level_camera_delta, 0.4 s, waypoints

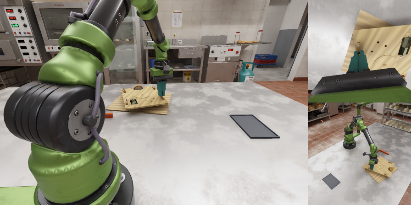R 31 255 649, 0 100 0, -93 0 -36, 5. Camera 314, -1 43 90, 100 1 0

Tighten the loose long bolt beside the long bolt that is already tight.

R503502500500571500501
